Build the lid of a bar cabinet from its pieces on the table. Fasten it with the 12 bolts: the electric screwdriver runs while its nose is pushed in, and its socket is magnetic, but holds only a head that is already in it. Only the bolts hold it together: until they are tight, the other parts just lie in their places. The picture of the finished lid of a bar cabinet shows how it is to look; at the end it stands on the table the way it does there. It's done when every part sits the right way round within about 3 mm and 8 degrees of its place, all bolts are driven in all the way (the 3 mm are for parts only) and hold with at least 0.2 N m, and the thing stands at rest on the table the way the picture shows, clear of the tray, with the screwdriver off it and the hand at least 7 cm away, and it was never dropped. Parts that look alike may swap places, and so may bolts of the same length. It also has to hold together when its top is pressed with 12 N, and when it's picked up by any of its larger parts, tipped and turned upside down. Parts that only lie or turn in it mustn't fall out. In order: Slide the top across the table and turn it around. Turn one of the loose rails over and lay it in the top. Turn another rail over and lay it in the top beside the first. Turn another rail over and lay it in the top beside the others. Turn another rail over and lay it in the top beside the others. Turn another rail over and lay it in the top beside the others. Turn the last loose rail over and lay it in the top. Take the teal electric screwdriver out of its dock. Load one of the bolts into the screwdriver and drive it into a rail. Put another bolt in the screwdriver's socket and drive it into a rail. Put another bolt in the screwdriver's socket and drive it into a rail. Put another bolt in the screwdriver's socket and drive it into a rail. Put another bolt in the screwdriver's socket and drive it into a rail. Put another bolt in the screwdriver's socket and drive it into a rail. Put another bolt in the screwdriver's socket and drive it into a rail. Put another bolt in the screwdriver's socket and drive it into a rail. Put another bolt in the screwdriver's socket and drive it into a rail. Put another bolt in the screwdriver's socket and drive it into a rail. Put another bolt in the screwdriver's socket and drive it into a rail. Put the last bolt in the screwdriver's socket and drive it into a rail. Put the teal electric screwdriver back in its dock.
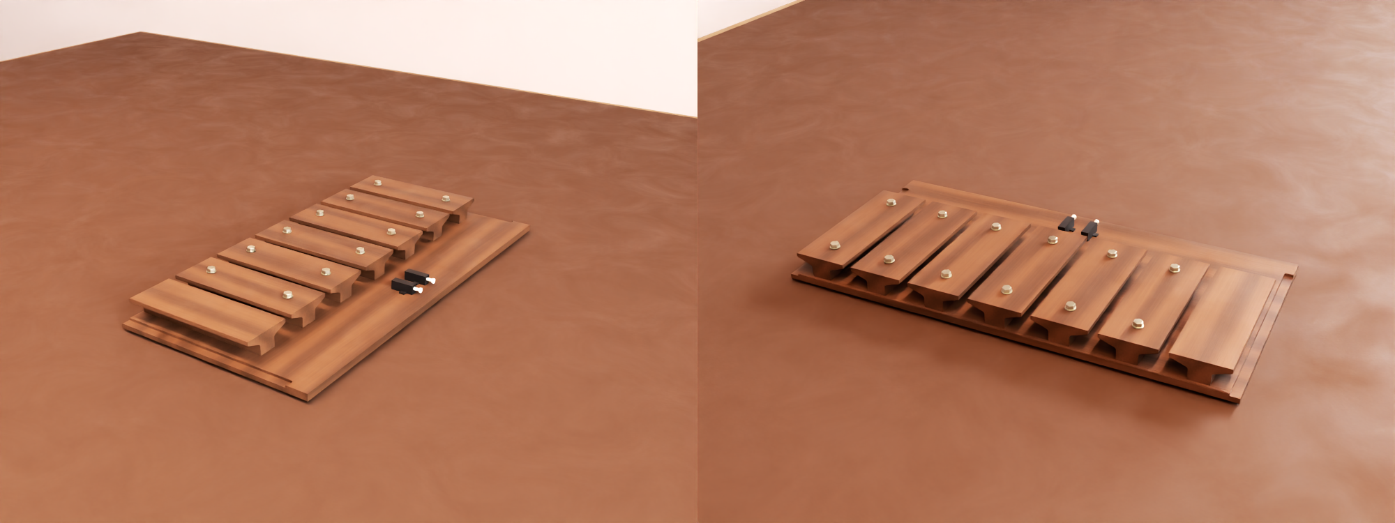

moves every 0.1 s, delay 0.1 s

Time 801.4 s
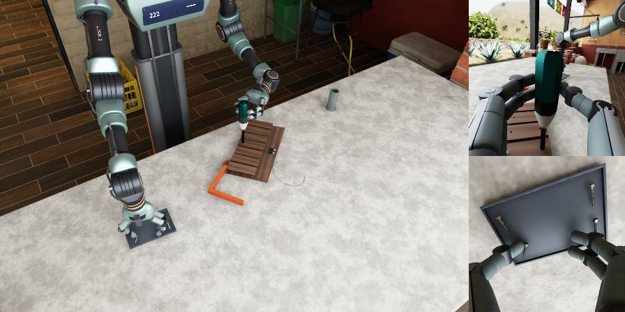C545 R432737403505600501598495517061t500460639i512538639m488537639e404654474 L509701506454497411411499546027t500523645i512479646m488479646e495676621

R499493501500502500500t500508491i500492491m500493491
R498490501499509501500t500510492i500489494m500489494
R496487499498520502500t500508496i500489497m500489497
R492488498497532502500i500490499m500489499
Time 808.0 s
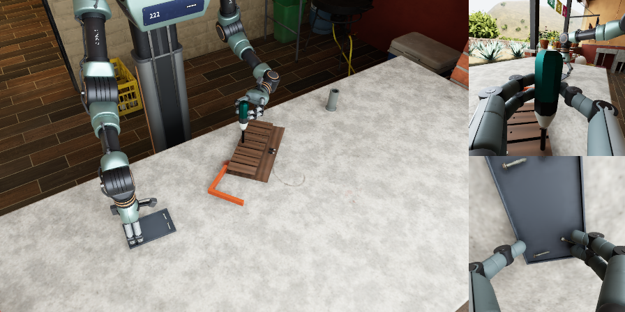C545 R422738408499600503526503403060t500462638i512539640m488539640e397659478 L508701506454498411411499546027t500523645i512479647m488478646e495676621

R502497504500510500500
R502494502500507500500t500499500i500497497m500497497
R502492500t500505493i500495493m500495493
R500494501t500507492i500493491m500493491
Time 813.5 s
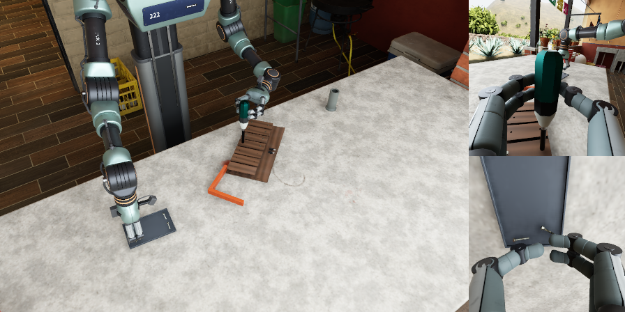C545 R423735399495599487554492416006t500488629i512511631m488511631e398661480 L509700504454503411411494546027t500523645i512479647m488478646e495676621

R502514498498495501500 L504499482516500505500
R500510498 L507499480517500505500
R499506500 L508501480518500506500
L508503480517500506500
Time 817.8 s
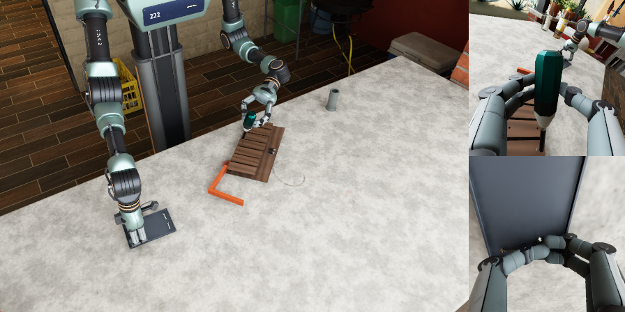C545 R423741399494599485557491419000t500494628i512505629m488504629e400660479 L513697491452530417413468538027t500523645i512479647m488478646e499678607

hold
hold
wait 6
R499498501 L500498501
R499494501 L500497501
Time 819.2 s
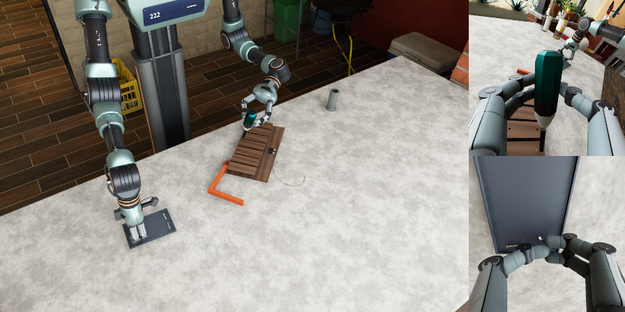C545 R425735401498599486554489417000t500495628i512505629m488504630e397663482 L513695491452529417413468538027t500523645i512479647m488478646e500678607

R528479532505514484500 L500487495496502502500
R532484537508519480500 L500486492494503503500
R533486537511521477500 L500484490493503504500
R533487538514523476500 L500481487491504506500
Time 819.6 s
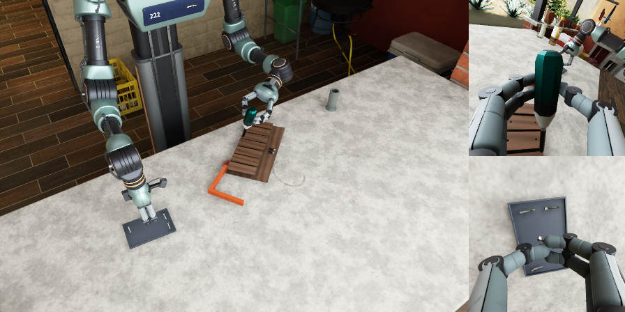C545 R439727415521597493529487405000t500495628i512505629m488504630e391668490 L513689487448521417416468544027t500523645i512479647m488478646e502679604

R533487540517524474500 L499480485489505507500
R534489539520524474500 L498480484487506507500
R535492538522523475500 L498480484487506507500
R536492537525522476500 L498480484486506508500
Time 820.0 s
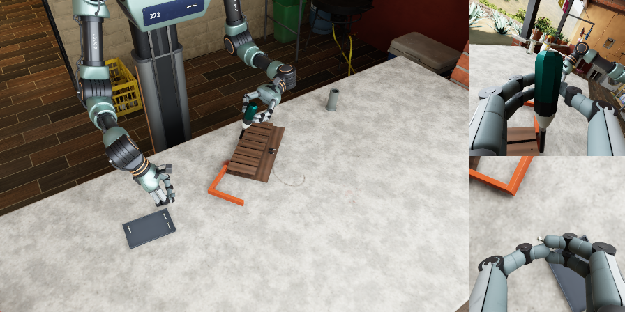C545 R453723431553584505495509401000t500495628i512505629m488504630e384672498 L513681481440502420424468556027t500523645i512479647m488478646e504679594

R536489537527520476500 L499481483486505508500
R535487536527517478500 L500481483487505507500
R535487537526515480500 L500480483487505507500
R535489537524512484500 L499481483488505507500
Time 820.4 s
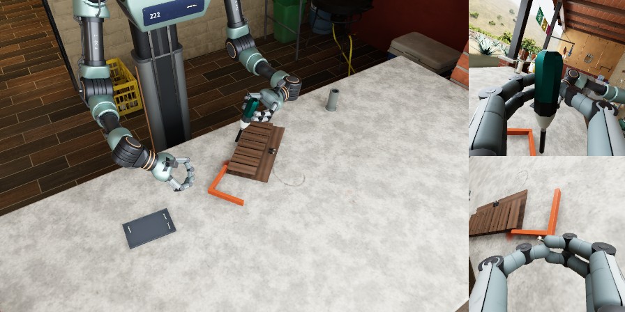C545 R469718446579560515479548415000t500495628i512505629m488504630e384675506 L512673473436480426432472567027t500523645i512479647m488478646e506677582

R536490537523509486500 L498481481488504507500
R534493531518506489500i500499500 L496485481490504505500
R529498524512504492500t500502499m500498499 L493491483493503504500
R522501515t500501499 L492498488496501503500
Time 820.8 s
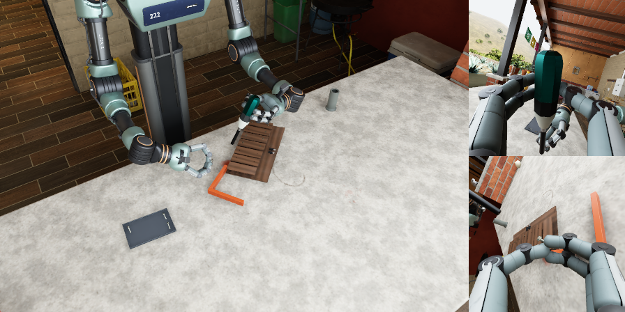C545 R482715458588543520480571432000t500495628i512504629m488504630e389677513 L511668466434465433437477574027t500523645i512479647m488478646e507675573

R513502507502500499500m500498500 L492504493498500501500
R506501502t500502499 L494506497499500500500t500474488
Ri500499499m500498499 L495506498
Ri500498499m500497498 L496505500
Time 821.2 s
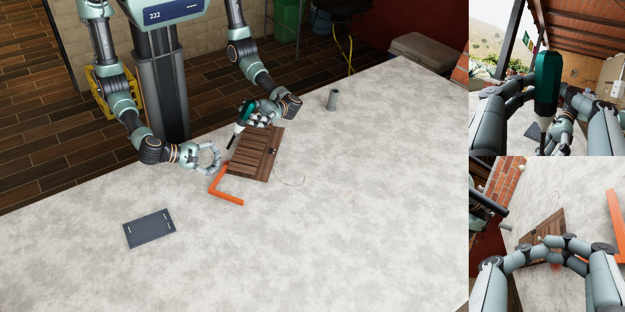C545 R487716460589541520482573435000t500495628i512504629m488504630e394678515 L509670463434462435438478575027t500523645i512479647m488478646e507673567

Rt500503498 L497503501
hold
Ri500498499
hold
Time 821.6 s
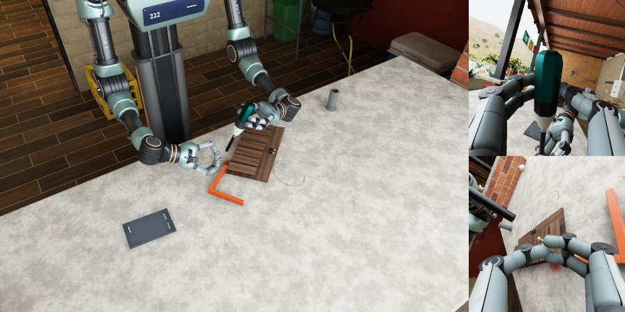C545 R487716460589541520482573434000t500495628i512504629m488503630e394678515 L508671463434462435438478575027t500523645i512479647m488478646e506673567

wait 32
Lt500474489
hold
hold
hold
R500498500500498500500 L499499501
R500499500501496500500 L498500501
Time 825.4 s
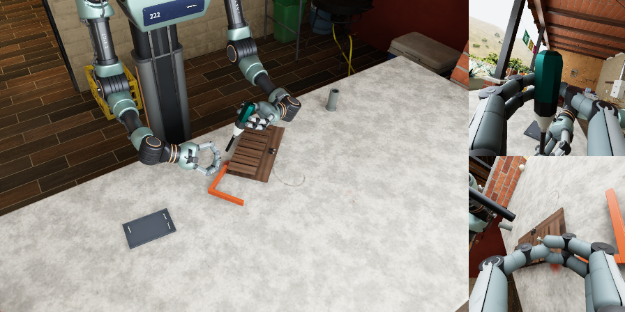C545 R487716460589541521482573434000t500495628i512504629m488503630e394678515 L508671463434463435438478575027t500523645i512479647m488478646e506673567

R500499499503493501500 L497501501
R500500500505489501500 L495503502
R500499500506484501500 L494505501
R499499500507481501500t500503499 L493507500
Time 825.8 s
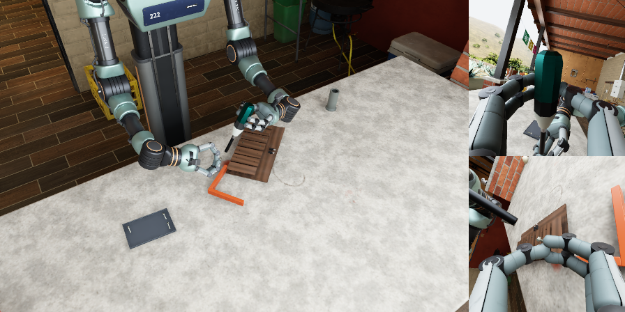C545 R487716460585540534489576437000t500495628i512504629m488503630e399675506 L507673463434463435438478575027t500523645i512479647m488478646e505673567

R499498500508482502500 L494506500
R500499500507485502500 L495505502
R500499501504489501500m500497499 L496502503
R499498502502492501500 L497501502
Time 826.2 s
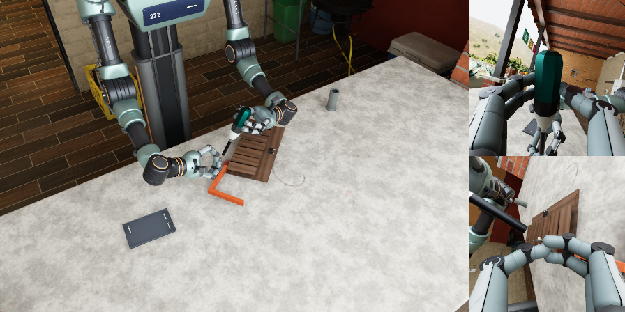C545 R487716460575537555501582443000t500496628i512504629m488503630e406669494 L505676463434463435438477575027t500523645i512479647m488478646e505673567

Ri500497499 L498499502
R500498501501499500500
hold
R500499501500500500500i500498499
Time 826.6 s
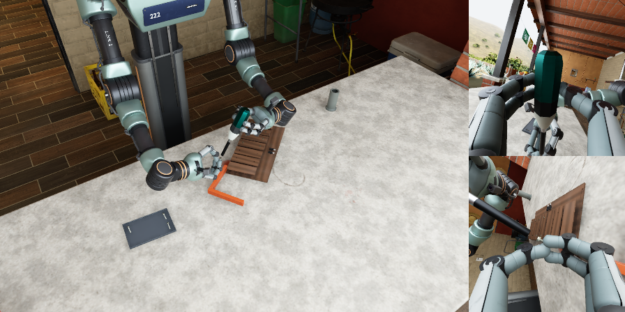C545 R487716460571536561505584446000t500496628i512503630m488503630e410666490 L504676463434463435438478575027t500523645i512479647m488478646e504673567

hold
Li500524490
hold
hold
hold
hold
hold
hold
R499498501
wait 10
R500497502
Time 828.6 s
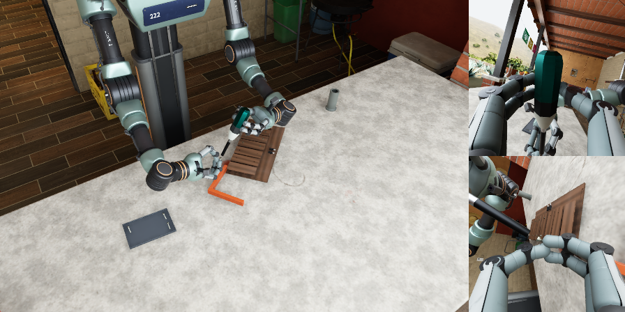C545 R487716460571536561505584445000t500496628i512503630m488503630e410666490 L504677463434463435438478575027t500523645i512479647m488478646e504673567

R501495502
R502493503
R502493502
R501495502
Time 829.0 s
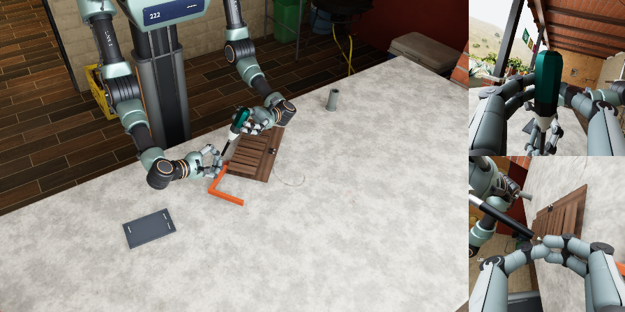C545 R487714461571536561505584445000t500496628i512503630m488503630e410666491 L504676463434463435438478575027t500523645i512479647m488478646e504673567

R500497502
R500498502
hold
R500497501
R500497501
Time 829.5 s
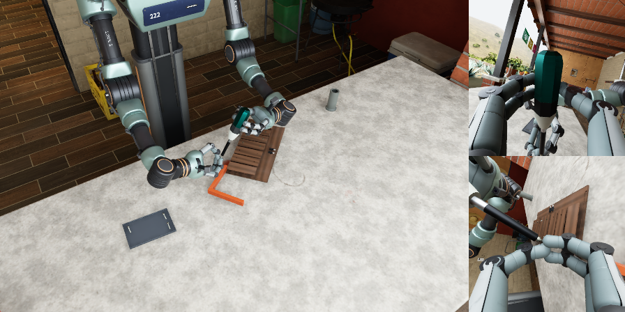C545 R488714461571536561505584445000t500496628i512503630m488503630e410666491 L504677463434463435438478575027t500523645i512479647m488478646e504673567

R500497501
hold
R500497501
R501497501
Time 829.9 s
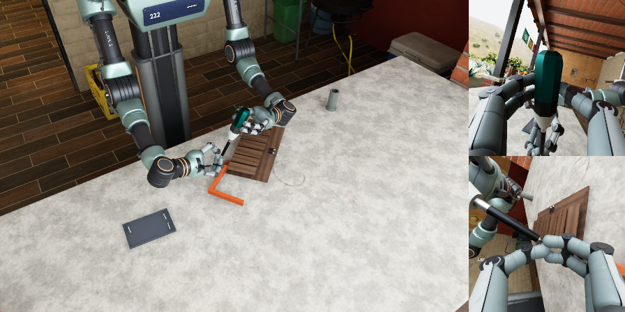C545 R488713461571536561505584445000t500496628i512503630m488503630e410667491 L504677463434463435438478575027t500523645i512479647m488478646e504673567

hold
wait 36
Rt500501499i500500499m500499499
Rt500497500i500503500m500503500
Rt500493501i500507501m500507501 L499498501
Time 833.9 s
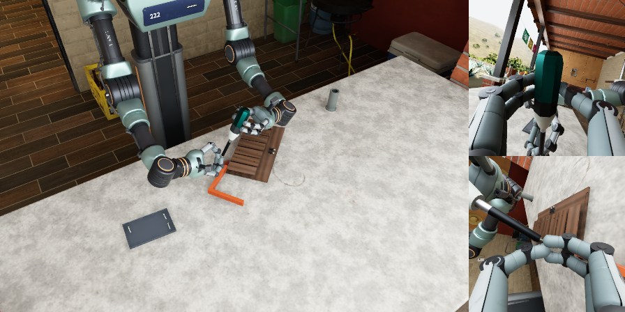C545 R488713461571536561505584445000t500495628i512504630m488504630e410666491 L504677463434463435438478575027t500523645i512479647m488478646e504673567

Rt500493501i500507501
Rt500494501m500505500
Rt500496501m500503500
hold
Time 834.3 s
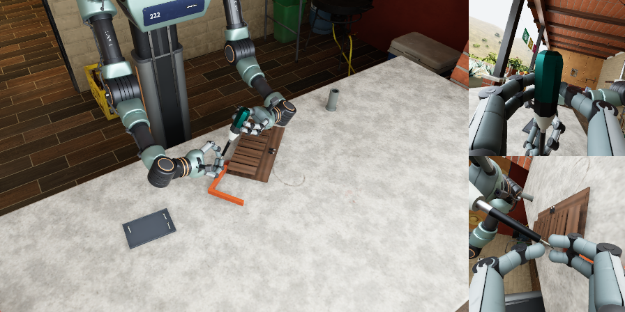C545 R488713461571536561505584445006t500487629i512511631m488511630e410666491 L504676463434463435438478575027t500523645i512479647m488478646e504673567

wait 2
Rt500501500
R497498500 L500495501
R494496497 L502492502
R487495490495498499500 L507491508500499499500
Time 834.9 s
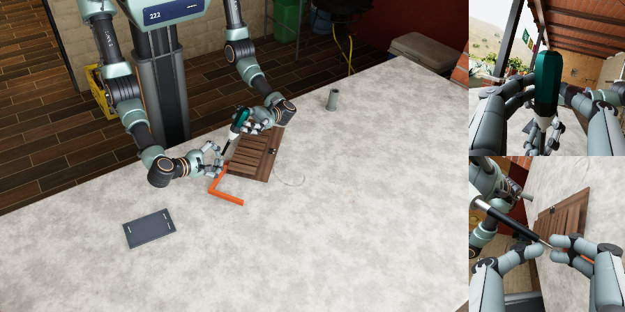C545 R487712460571536561504584445007t500488630i512511631m488511631e409666491 L505675463434463435438478575027t500523645i512479647m488478646e504673567

R482495482489495497500 L513493515501497498500
R477497475479491495500 L517499525502493494500
R476500472470486494500 L520506532503489490500
R476502473464481494500 L521512538504486486500
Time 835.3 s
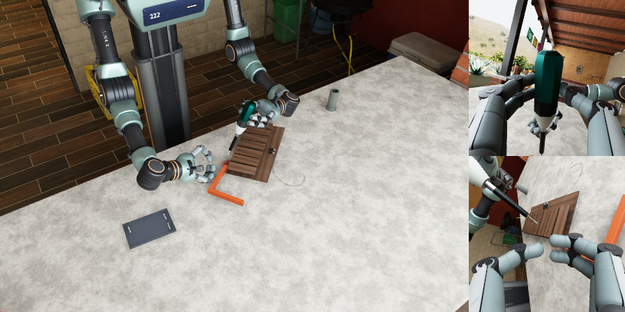C545 R480712451567545559514570430007t500488630i512511631m488511631e407665487 L510675470437468429432480570027t500523645i512479647m488478646e505675574

R479502475463478494500 L521514540505484484500
R481502477465476495500 L520516538506485484500
R483502477466474496500 L520518535506487485500
R485502478468472497500 L516520527504490489500
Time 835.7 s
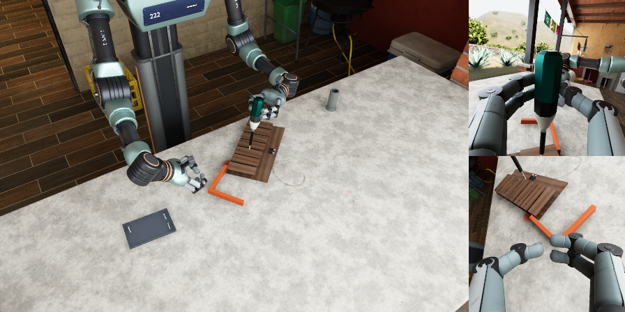C545 R470714439553571547548521415007t500488630i512511631m488511631e405662483 L521683487450490414414494551027t500523645i512479647m488478646e506678602

R485502478469470498500 L511520521502494493500m500521492
R485503481470468500500 L505516512501497497500
R484503482472467502500 L502511505
R484503481474465503500 L499505501
